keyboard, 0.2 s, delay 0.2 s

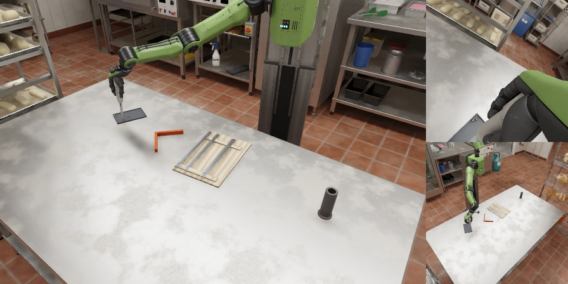R -442 695 1330, -2 100 -4, -72 1 70, 21, tips 16 21 124, 24 57 125, 6 59 125, -11 43 56. Base. Camera 845, 0 59 81, 100 0 0

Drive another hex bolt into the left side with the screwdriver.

> a3 s2 q2 x15
